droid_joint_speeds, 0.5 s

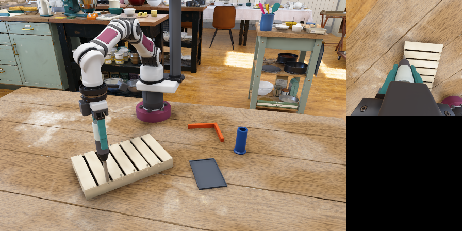R joints -2 52 49 -29 95 19, 536 13 950, 0 0 -100, -73 -69 0, 35. Camera 1113 360 1376, -86 -20 -47, -23 97 0

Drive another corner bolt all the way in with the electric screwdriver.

[0.00, -0.01, -0.03, -0.02, 0.04, -0.02, 0.99]
